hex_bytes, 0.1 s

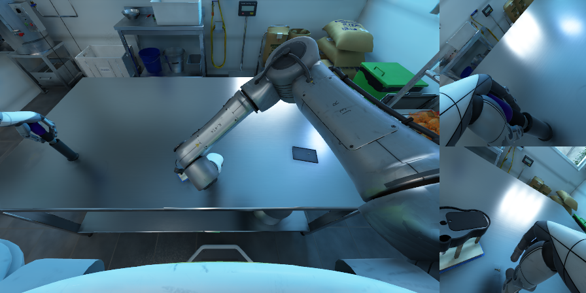R -35 608 336, -5 100 5, 33 -3 94, 5, tips 17 36 122, 18 66 124, 7 47 80, -11 44 71. L -710 508 440, -8 100 -4, -34 -7 -94, 20, tips 16 -33 133, 27 -70 135, 7 -68 134, -12 -46 60. Base. Head 0 52. Camera 657, 0 79 61, 100 0 0

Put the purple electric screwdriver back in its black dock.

800800800800800800F3E8008008008008008008008008008008008008057FD81A800800800F44800800800800800800800800800800800800800800800800800
